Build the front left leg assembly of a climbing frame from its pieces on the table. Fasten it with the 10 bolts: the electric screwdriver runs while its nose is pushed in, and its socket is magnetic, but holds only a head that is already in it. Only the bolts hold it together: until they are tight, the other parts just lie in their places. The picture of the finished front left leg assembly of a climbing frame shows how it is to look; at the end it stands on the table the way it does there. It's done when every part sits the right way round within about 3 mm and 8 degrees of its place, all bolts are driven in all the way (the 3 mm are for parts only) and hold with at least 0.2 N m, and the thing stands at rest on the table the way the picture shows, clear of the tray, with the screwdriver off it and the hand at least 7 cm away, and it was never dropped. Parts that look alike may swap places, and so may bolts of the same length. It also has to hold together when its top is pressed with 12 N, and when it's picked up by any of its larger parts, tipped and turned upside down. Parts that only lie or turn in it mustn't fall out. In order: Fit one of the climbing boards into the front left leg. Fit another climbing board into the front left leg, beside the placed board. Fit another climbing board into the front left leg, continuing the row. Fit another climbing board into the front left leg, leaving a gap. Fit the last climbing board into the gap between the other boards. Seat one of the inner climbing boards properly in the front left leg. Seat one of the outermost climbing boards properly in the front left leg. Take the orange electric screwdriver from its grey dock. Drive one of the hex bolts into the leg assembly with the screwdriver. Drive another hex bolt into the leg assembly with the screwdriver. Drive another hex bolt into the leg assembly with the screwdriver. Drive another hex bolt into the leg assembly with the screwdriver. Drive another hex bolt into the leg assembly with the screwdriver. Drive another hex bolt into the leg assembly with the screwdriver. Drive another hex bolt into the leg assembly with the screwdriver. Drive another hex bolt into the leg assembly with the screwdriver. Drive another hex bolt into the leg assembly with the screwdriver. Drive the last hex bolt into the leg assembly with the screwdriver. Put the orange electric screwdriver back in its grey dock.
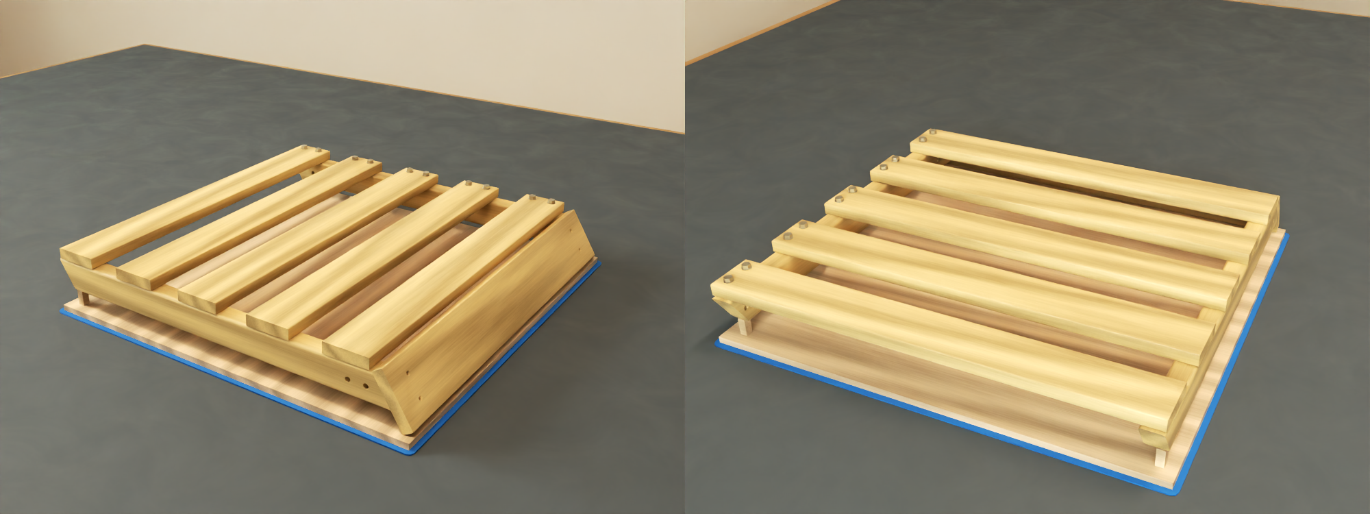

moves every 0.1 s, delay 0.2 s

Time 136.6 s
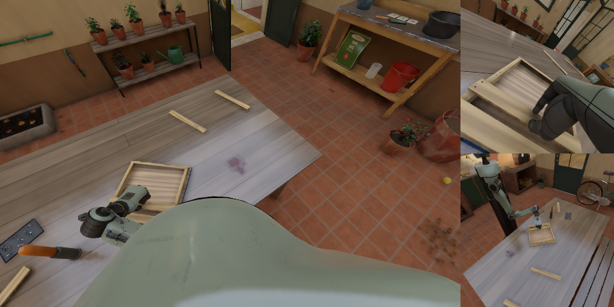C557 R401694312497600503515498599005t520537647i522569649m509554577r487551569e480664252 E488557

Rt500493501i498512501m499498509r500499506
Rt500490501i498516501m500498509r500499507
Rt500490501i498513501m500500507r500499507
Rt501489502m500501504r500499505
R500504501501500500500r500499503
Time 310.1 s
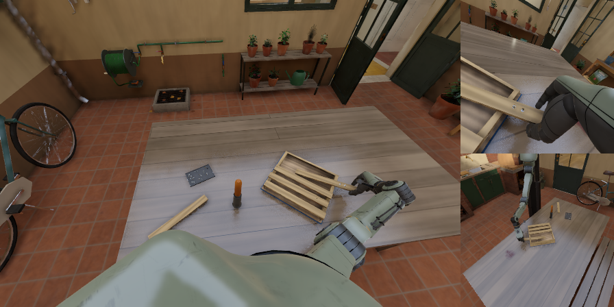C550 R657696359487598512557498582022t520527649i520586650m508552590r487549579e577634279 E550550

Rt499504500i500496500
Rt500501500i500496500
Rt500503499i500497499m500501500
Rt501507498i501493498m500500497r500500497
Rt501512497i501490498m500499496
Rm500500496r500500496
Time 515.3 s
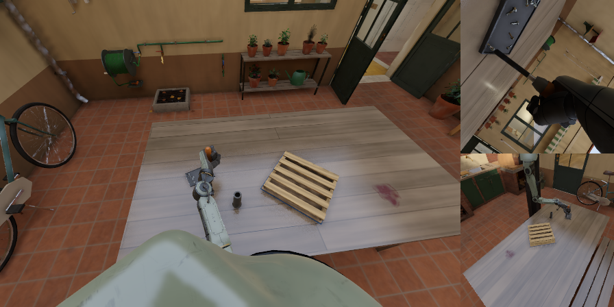C550 R488672400568504573427503568000t544575623i527548579m507547578r487545571e505666257 E550550

R503498495500513501500
R504497492500519500500r499508494
R504497490499524500500
R504497488499527501500
R502497488500529501500i501507492
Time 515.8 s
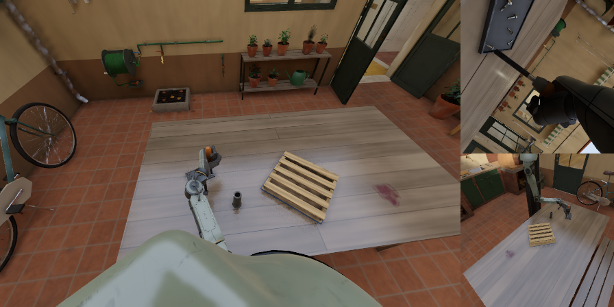C550 R491672396586504551448503586000t544575623i527548579m507547578r487545571e499665263 E550550

R500496487500530501500
R499496487500529501500
R498497487499528501500
R497498488499527501500
R497498489500524501500
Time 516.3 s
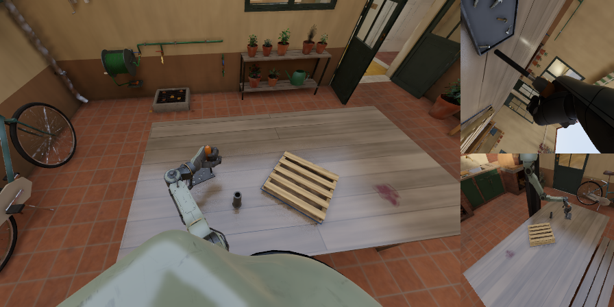C550 R493670387600504507493502600000t544575623i527548579m507547578r487545571e487657278 E550550

R498500491500520501500
R498502493499514501500m500509494
R499503496500509501500
R500502498
R500501499
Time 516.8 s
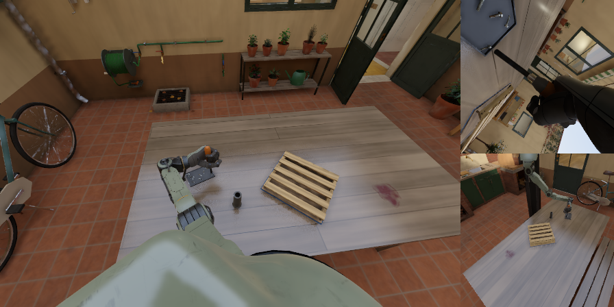C550 R492671380596503471529502596000t544575623i527548579m507548578r487545571e473640298 E550550

R500501499500500502500
hold
hold
hold
hold
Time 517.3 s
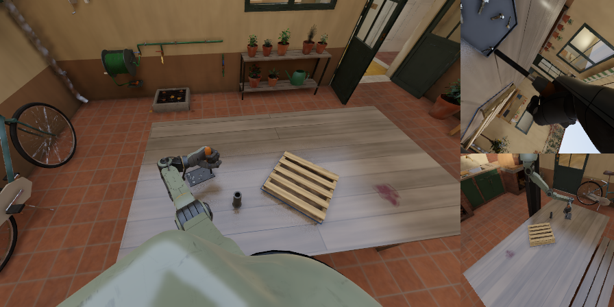C550 R492672380595504470530502595000t544575623i527548579m507548578r487545571e473640298 E550550

hold
hold
hold
hold
Ri501506492
hold
hold
hold
Rr499508495
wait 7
Rm499508493r499508494
hold
hold
Rm500508493
hold
hold
R500500500
R500501500
R500502500r499507494
R500502500
R500502499
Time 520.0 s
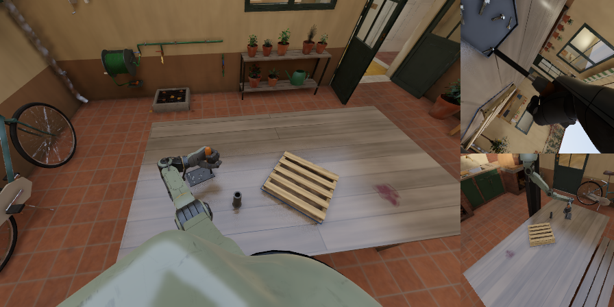C550 R492672380595504470530502595000t544575623i527548579m507548578r487545571e473640298 E550550

R500502499501500501500
R500502500
hold
R500500501500498500500m501508494
R501500501500496501500
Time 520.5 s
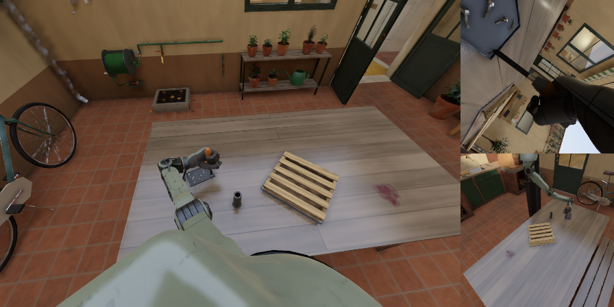C550 R492674380595504470530502595000t544575623i527548579m507547578r486545571e473639299 E550550

R501500501501496501500
R501500502501495500500
R501500502500495500500
R501500502500495501500r500508494
R501499502500495501500
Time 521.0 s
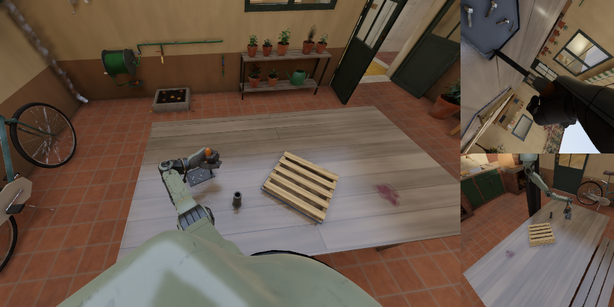C550 R492674382597504478522502598000t544575623i527548579m507548578r486545571e475644294 E550550

R501499502500495500500m499508494
R501499502501495500500
R500499503501494500500
R500499503500494500500
R500499502500495501500
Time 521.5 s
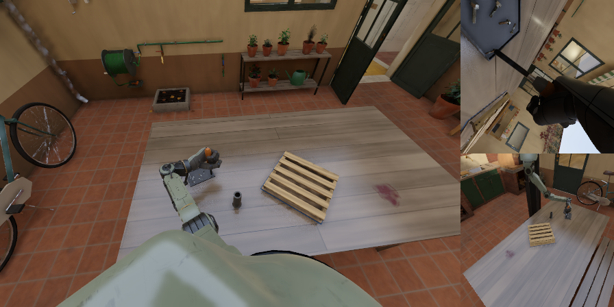C550 R493674384599504488512501599000t544575623i527548579m507548578r487545571e478649289 E550550

R501500502500495501500
R501499502500494501500
R501499502500494500500
R500499502501494500500
R501500502501494500500
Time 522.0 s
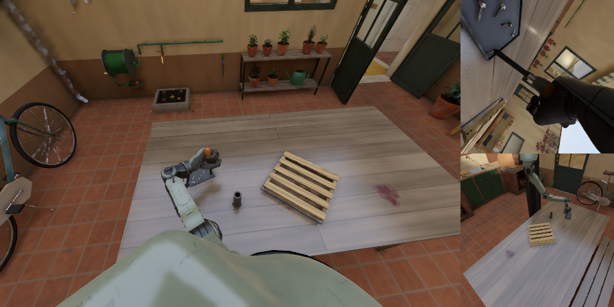C550 R493674385600505497503502600000t544575623i527548579m507548578r487545571e481652285 E550550

R500499503500494501500r499508494
R500500503500494501500
R500499503500493501500
R500499503500493500500m500508494
R500499503500493500500
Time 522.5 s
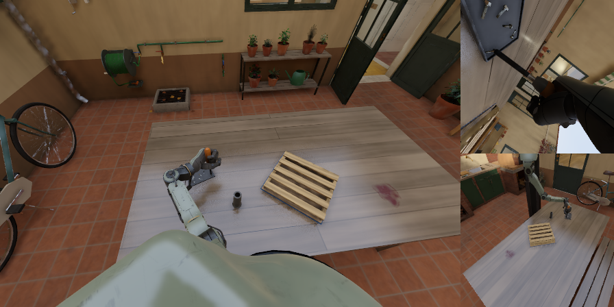C550 R493674388599504510490502599000t544575623i527548579m507548578r487545571e486656279 E550550

R500500503500493501500
R500500503500493501500
R499500503501493501500
R499500503501493500500
R499500503500493500500
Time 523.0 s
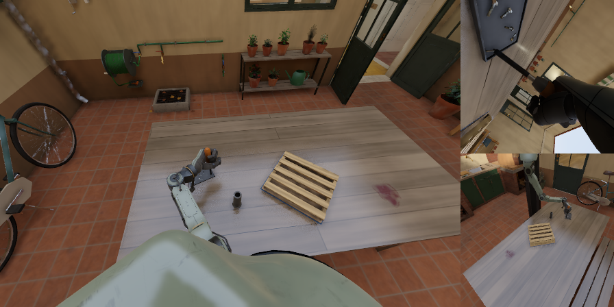C550 R492674390598504521479502598000t544575623i527548579m507548578r487545571e489659275 E550550

R499500503500493501500
R499499503500492501500
R500499503500492500500
R500499503500492500500m501508494
R499499504500492500500r499508494
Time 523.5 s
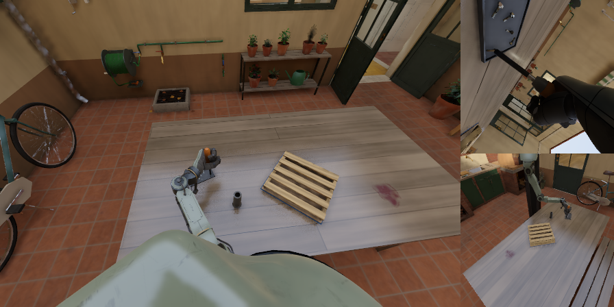C550 R491674392594504535465502594000t544575623i527548579m507548578r487545571e493661270 E550550

R498499504500492501500
R498500504500492501500
R499500504500491500500
R499499504500491500500m500508494
R498500503500491501500
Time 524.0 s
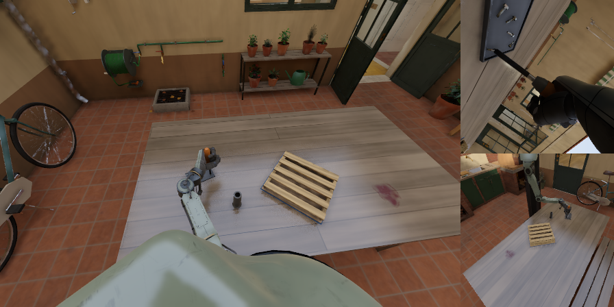C550 R490674396587504550450502587000t544575623i527548579m508548578r487545571e498664265 E550550

R498500503500491501500
R498500503500491500500m499508493
R497499503500491500500
R497499503500491500500
R497500504500491500500
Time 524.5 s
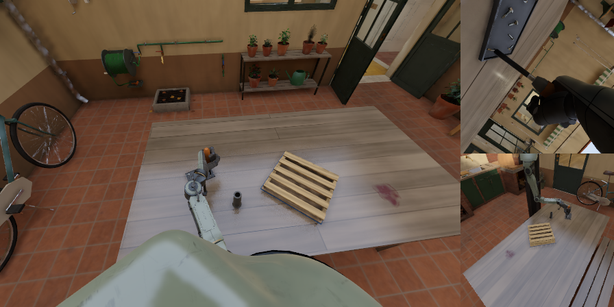C550 R488674398578504562438502578000t544575623i527548579m507548578r487545571e501665261 E550550

R497500504500490501500
R497500503500490501500
R497500503500490500500
R497500504500490500500m500509494
R496501504500489500500i500507492
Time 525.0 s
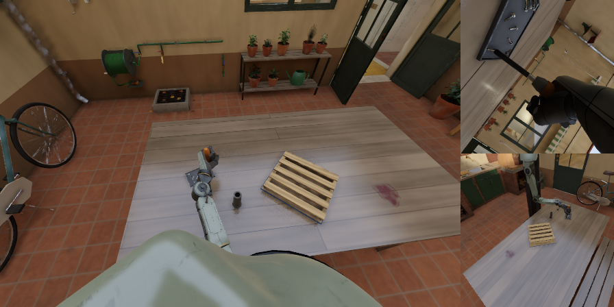C550 R485674401566504575425502566000t544575623i527548579m507547578r487545571e504666258 E550550

R496501503500489500500
R496501503500490500500
R497501503500492500500
R498501502500494500500
R498502501500494499500
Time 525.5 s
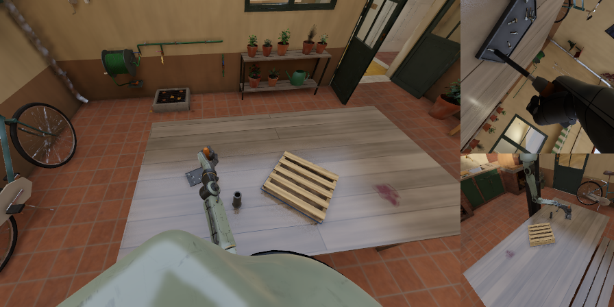C550 R482674403550505586414502550000t544575623i526548579m507548578r487545571e506667256 E550550

R499501501
R501501500
R502502499500501500500
R503502498500503500500
R504501498500504499500i501506491
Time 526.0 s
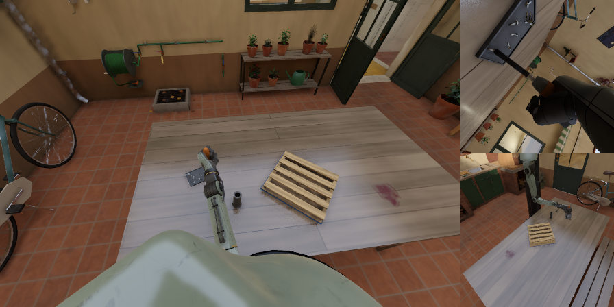C550 R482674404545505589411502545000t544575623i526548579m507548578r487545571e507667255 E550550

R505501498500504499500
R504501498500504499500
R503501498500504499500
R502501498500503499500
R502500498500502500500
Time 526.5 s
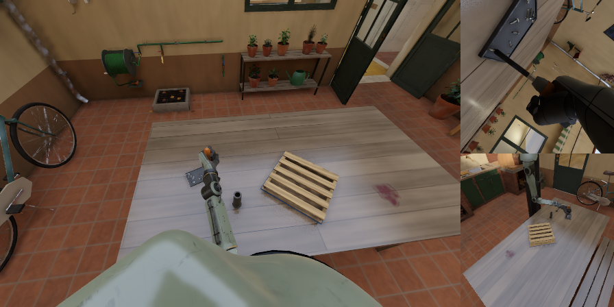C550 R484674403551505586414502551000t544575623i527548578m507548578r487545571e507667255 E550550

R502500498500502500500
R502500499501502499500i501507492
R501499499m501508493
R500497500
R500496500
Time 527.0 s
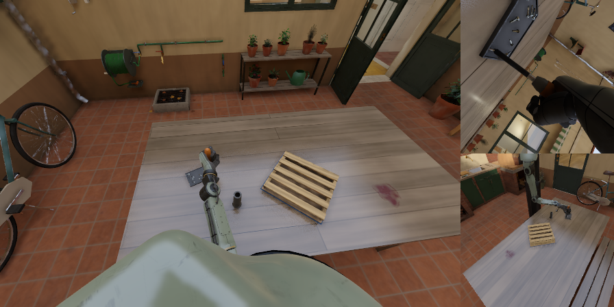C550 R485674402555504584416502555000t544575623i527548578m507548578r487545571e507667255 E550550

R500495500499500500500
R499495500499500500500
Rm500508494
hold
R500500500
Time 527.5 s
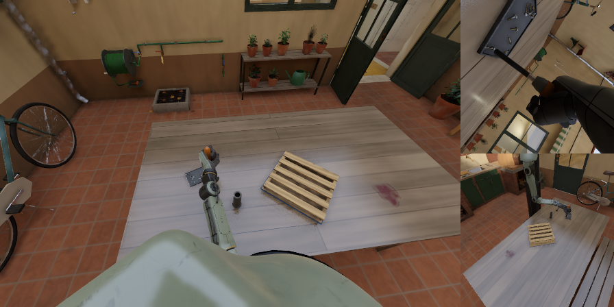C550 R485672402555504584416503555000t544575623i527548579m507548578r487545571e507667255 E550550

Rm499508494
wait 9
Rr499508495
hold
Rm500508494
hold
hold
hold
hold
hold
hold
Rr500507494
hold
Rm501508493
hold
hold
hold
hold
Rm500508494r499508494
hold
Ri501506491m499508494
hold
hold
hold
hold
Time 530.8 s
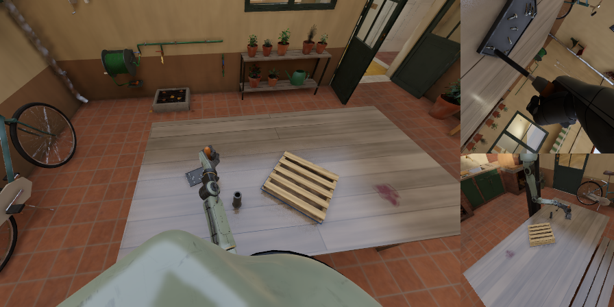C550 R485672402555504584416503555000t544575623i527548578m507548578r487545571e507667255 E550550

hold
hold
hold
Ri501507492
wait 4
R499500501498500500500
R496500504496498498500
R493500507495496497500
R491501509493495496500
R490501510492494495500
R489501510492494494500
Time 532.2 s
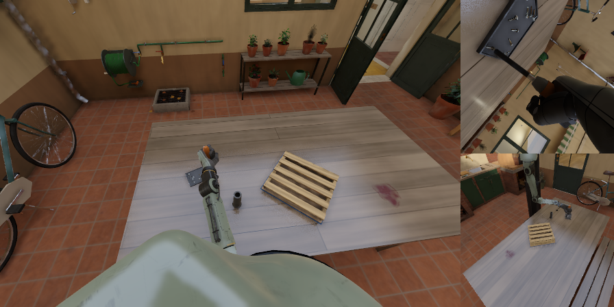C550 R482673405551507586414511550000t544575623i527548578m507548578r487545571e506666258 E550550

R487502511491493493500r499508495
R481505515488490492500m500508494
R477507518486488490500i500507492
R474511518483486488500
R470514518481484486500
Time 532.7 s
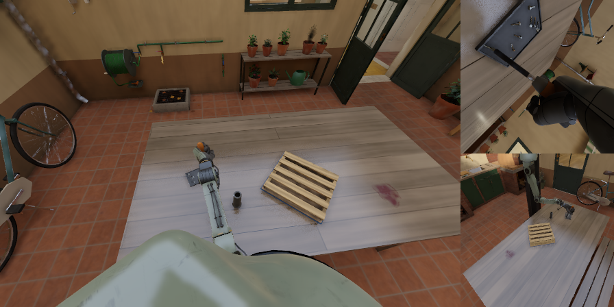C550 R474676411541515590411530535000t544575623i527548578m507548578r487545571e503664266 E550550

R468517516479483484500
R468520513478483484500r499507494
R471521508479484485500
R475521504481486486500
R478520502483487488500
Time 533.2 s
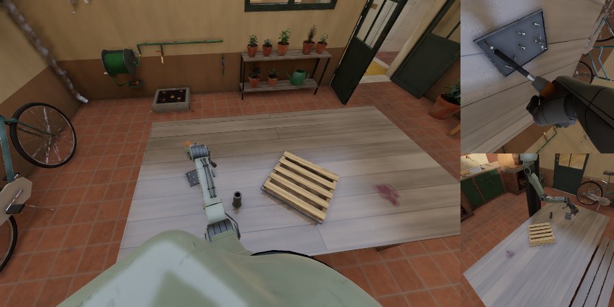C550 R455689419520541589423563488000t544575623i527548579m507548578r486545571e493651293 E550550

R481519499485488490500i501507492
R484519497487490491500
R491515497491494494500m501508494
R496509497495497498500
R499504497497499500500
